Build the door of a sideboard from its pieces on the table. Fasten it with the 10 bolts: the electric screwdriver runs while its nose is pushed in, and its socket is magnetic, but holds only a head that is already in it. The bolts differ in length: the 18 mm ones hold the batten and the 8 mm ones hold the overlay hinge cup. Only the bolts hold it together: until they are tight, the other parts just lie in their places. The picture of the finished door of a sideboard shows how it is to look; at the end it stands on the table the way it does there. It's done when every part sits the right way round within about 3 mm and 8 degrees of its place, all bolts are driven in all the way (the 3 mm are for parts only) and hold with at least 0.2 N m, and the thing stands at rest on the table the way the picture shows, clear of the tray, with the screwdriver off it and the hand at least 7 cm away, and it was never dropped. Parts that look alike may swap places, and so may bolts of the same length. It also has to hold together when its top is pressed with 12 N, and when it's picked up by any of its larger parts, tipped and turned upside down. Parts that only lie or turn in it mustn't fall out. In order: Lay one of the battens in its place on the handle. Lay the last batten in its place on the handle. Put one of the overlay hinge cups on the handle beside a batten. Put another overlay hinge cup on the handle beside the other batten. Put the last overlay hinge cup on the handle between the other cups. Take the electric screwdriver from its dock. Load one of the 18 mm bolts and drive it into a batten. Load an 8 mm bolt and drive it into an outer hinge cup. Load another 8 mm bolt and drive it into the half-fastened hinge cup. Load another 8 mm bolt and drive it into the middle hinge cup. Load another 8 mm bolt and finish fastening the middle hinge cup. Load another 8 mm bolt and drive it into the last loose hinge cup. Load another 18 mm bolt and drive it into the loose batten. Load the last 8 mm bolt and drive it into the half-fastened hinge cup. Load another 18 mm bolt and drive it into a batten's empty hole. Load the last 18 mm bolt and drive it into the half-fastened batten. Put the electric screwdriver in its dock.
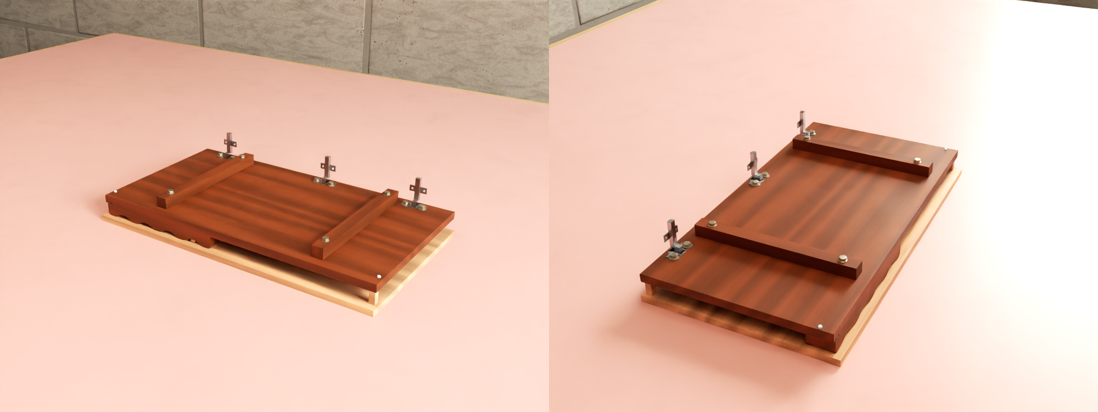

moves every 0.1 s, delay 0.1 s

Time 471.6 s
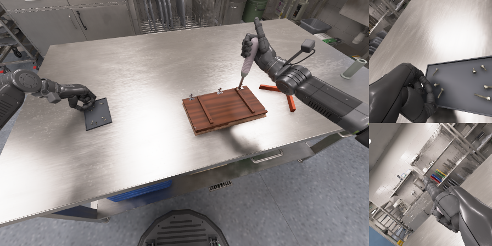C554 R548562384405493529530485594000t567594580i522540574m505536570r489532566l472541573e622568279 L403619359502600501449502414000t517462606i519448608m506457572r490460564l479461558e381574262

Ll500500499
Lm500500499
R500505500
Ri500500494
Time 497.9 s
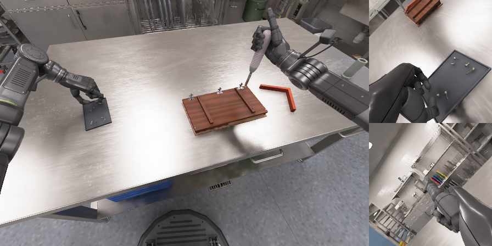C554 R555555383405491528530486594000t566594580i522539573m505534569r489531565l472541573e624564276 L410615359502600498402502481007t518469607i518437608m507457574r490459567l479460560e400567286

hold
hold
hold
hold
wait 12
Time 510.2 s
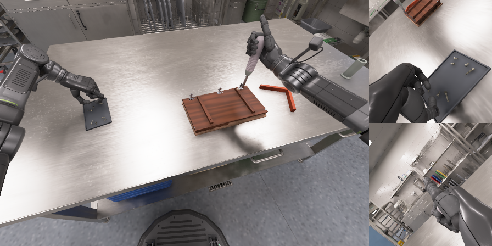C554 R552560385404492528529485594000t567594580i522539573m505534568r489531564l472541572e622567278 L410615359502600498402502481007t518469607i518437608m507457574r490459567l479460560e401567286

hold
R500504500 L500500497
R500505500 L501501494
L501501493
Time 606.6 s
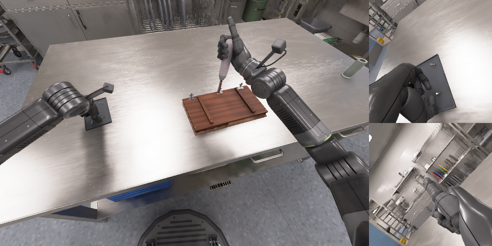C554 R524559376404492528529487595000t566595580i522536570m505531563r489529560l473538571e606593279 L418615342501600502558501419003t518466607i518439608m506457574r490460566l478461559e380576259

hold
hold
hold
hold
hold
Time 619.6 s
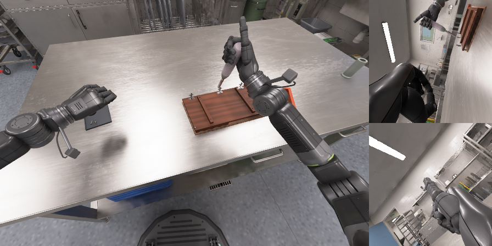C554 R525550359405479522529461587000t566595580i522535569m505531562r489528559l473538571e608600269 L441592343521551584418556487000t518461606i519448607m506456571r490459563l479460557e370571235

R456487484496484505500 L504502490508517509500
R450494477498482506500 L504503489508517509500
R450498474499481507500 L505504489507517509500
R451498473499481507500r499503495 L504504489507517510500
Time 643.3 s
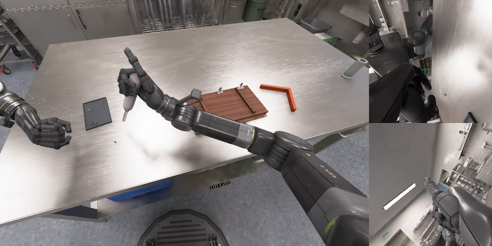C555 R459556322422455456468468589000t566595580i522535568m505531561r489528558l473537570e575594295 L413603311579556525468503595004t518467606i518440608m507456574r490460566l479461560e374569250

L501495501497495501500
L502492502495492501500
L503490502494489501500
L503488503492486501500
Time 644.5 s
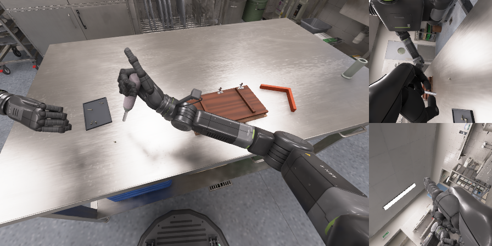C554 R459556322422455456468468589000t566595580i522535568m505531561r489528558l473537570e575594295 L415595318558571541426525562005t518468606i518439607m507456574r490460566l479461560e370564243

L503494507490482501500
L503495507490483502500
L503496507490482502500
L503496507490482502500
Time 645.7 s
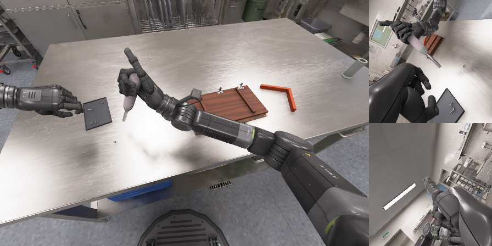C554 R459556322422455456468468589000t566595580i522535568m505531561r489528558l473537570e575594295 L417594328523591534406529484005t518468606i518439607m507456574r490460566l479461560e368558237

L503505507489482502500
L503506507489482502500
L502506507490482502500
L502507508490483502500
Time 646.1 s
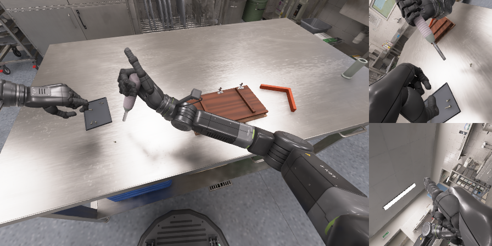C554 R459556322422455456468468589000t566595580i522535568m505531561r489528558l473537570e575594295 L417597332513596524412523458005t518468606i518439607m507456574r490460566l479461560e368558239

L502508508490483502500
L502509508490482502500
L502510507490483502500
L502509507491484502500
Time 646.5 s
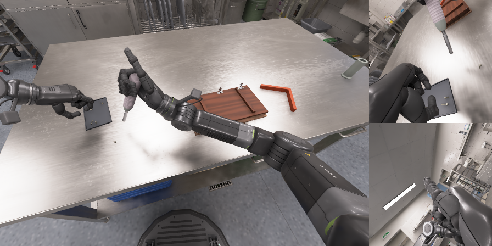C554 R459556322422455456468468589000t566595580i522535568m505531561r489528558l473537570e575594295 L417601335507599513424513436005t518468606i518439607m507456574r490460566l479461560e369558243

L502511506492487501500
L502516504493489501500
L501520502495492501500
L501521500
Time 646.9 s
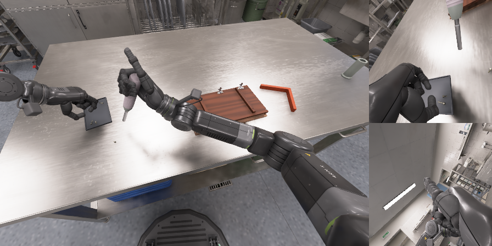C555 R459556322422455456468468589000t566595580i522535568m505531561r489528558l473537570e575594295 L417608338504600501439503421005t518468606i518439607m507456574r490460566l479461560e371561247

L500517499
L501512499e501501501
L501507500
hold
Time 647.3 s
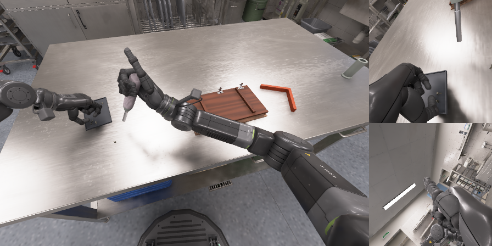C555 R459555322422455456468468589000t566595580i522535568m505531561r489528558l473537570e575594295 L417614338503600500441502420005t518468606i518439607m507456574r490460566l479461560e371562247

hold
hold
L501498499500499500500
hold
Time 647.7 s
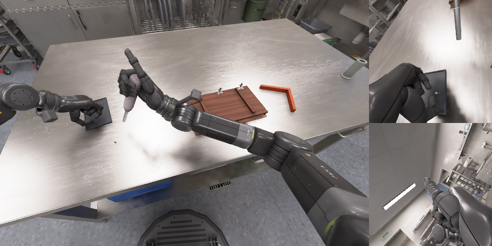C554 R459556322422455456468468589000t566595580i522535568m505531561r489528558l473537570e575594295 L417615339503600500441502419005t518468606i518439607m507456574r490460566l479461560e371562248

hold
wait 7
L502499498
L504500496
L505501495500499501500
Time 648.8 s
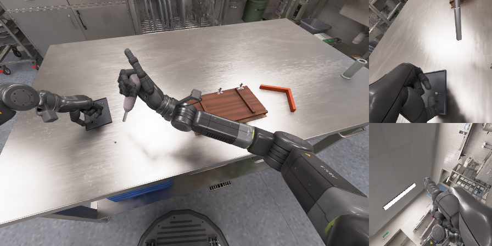C554 R459556322422455456468468589000t566595580i522535568m505531561r489528558l473537570e575594295 L417615339503600500441502419005t518468606i518439607m507456574r490460566l479461560e371562248

L505501495500498501500
L505502496
L504503497501499500500
L503504497500499500500
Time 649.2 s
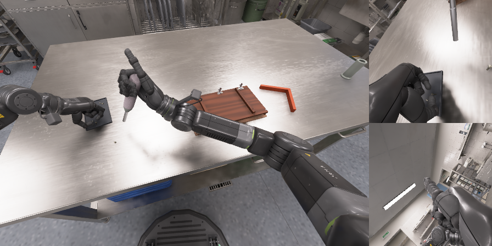C554 R459556322422455456468468589000t566595580i522535568m505531561r489528558l473537570e575594295 L418617337502600500443501418005t518468606i518439607m507456574r490460566l479461560e371562247

L502504498500499500500
L501504498
L501504499
L501503499
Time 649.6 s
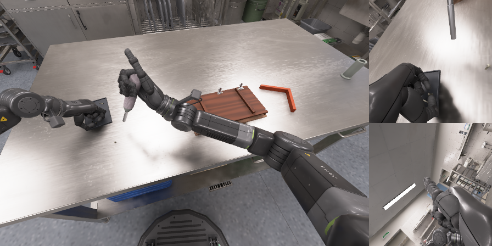C554 R459556322422455456468468589000t566595580i522535568m505531561r489528558l473537570e575594295 L419619337503600500443501418005t518467606i518439607m507456574r490460566l479461560e371562247

L501498499
L501498499
Lt500501501
hold
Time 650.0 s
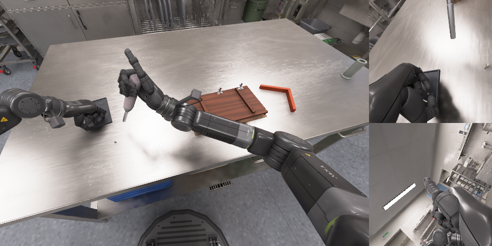C554 R459556323422455456468468589000t566595580i522535568m505531561r489528558l473537570e575594296 L419619337503600500443501418005t518467606i518439607m507456574r490460566l479461560e371562247

hold
Lt500499501
L501499499t500495500i500504500
L501500499i500504501
L501501499i500504501
Li501505500
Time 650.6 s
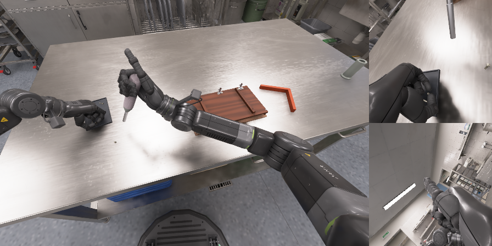C554 R459556322422455456468468589000t566595580i522535568m505531561r489528558l473537570e575594296 L419619337503600500443501418000t518464606i518442608m507456574r490460566l479461560e371562247

L501500499t500499500i501505500
Lt500499500i501505500
Lt500498500i500504500
Lt500497500i500502500
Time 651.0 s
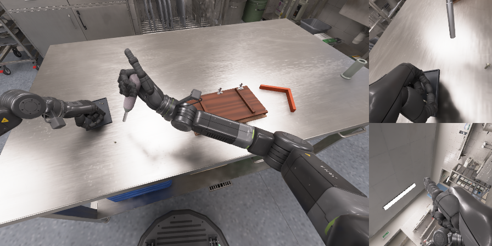C554 R459556322422455456468468589000t566595580i522535568m505531561r489528558l473537570e575594295 L419619337503600500443502418000t518462606i520448608m507456574r490460566l479461560e371563247

Lt500496500
Lt500499499i500501499m500500499
Lt500500499m500500498r500499499l500500499
Lr500499498l500499498
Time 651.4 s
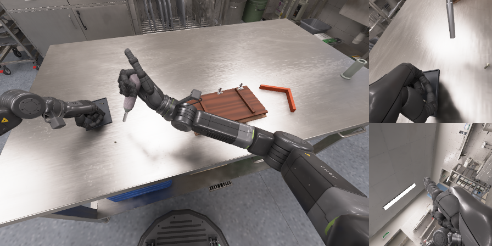C554 R459556323422455456468468589000t566595580i522535568m505531561r489528558l473537570e574594296 L419619337503600500443502418000t518461606i519448608m507456574r490460566l479461560e371563247

Lm500500498
hold
L500496499l500500499
L500493499r500500499
L501491500
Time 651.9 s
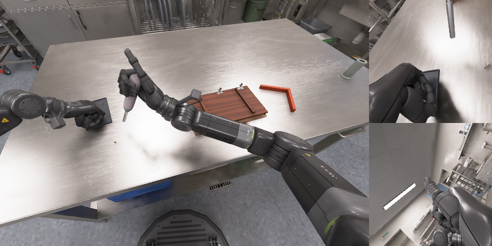C554 R459556323422455456468468589000t566595580i522535568m505531561r489528558l473537570e574594296 L419619337503600500443501418000t518462606i519448608m507456572r490459564l479460557e371562246

L502491499m500500499
L501494499
hold
hold
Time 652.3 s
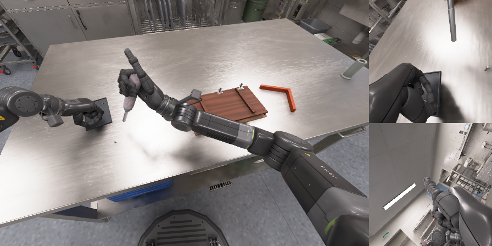C554 R459556322422455456468468589000t566595580i522535568m505531561r489528558l473537570e575594295 L419617337503600500443502418000t518462606i519448608m507456571r490459563l479460557e371562246

hold
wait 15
Li500502499
hold
hold
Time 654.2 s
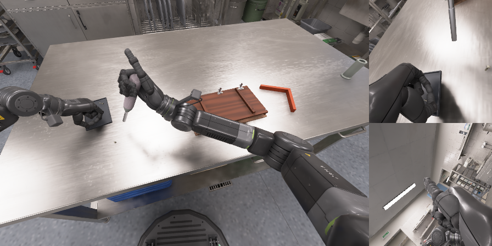C554 R459556322422455456468468589000t566595580i522535568m505531561r489528558l473537570e575594295 L419617337503600500443502418000t518462606i519449608m507456571r490459563l479460557e371562246

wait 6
L501497499
R501496499501498501500 L502493499501501500500
R501494500501496501500 L503489498502503500500
R501492502501493501500 L504488496504506500500
R501493503501492500500 L504488495506510499500
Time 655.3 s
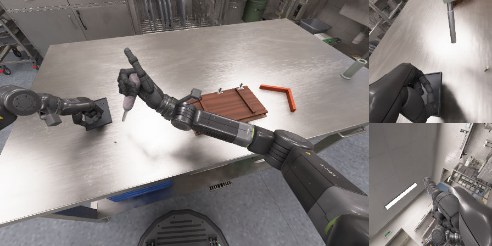C554 R459555322424454454466467588000t566595580i522535568m505531561r489528558l473537570e574592297 L419615336503600501442502419000t518462606i519449608m507456571r490459563l479460557e371561246

R500495504500493499500 L506488494508513498500
R500497503500495497500 L507487493509515498500
R500499502500497497500 L507487492510517499500
R501499502500498498500 L507487492511518499500
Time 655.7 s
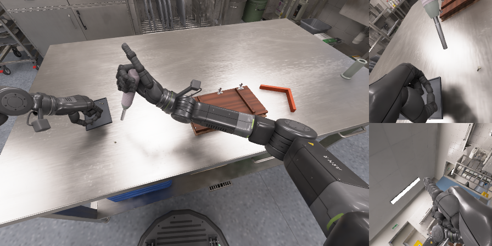C554 R459554324428455447458468585000t566595580i522535568m505531561r489528558l473537570e574585301 L421611334505599510430511429000t518462606i519449608m507456571r490459563l479460557e370560243

L507489491511518498500
L507489491511517498500
L507490492510518498500
L507491492510518498500
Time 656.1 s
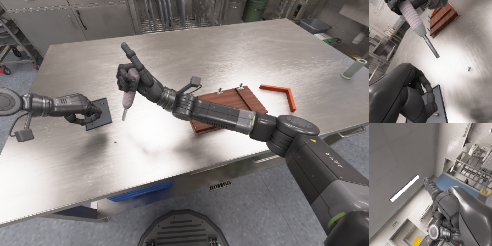C554 R459554325428456446456469584000t566595580i522535568m505531561r489528558l473537570e574584302 L424606331511597523416521450000t518462606i519449608m507456571r490459563l479460557e369560239

L507493492510518498500
L507494492511518498500
L507494492511518499500
L507495492511517499500
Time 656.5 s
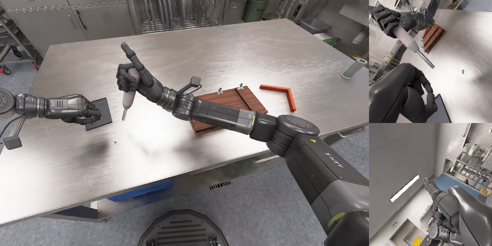C554 R459554325428456446456469584000t566595580i522535568m505531561r489528558l473537570e574584302 L427603328520592532407529476000t518462606i519449608m507456571r490459563l479460557e369561238

L508496493511517498500
L508497493510518498500
L508497493510518498500
L507498493511518499500
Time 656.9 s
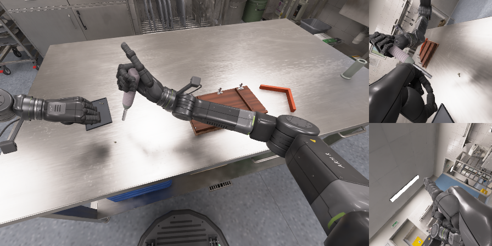C554 R459554325428456446456469584000t566595580i522535568m505531561r489528558l473537570e574584302 L430602326531587540405532503000t518462606i519449608m507456571r490459563l479460557e369563238

L507500492511518499500
L506500492511518499500
L507501493510517498500
L507502493510517498500
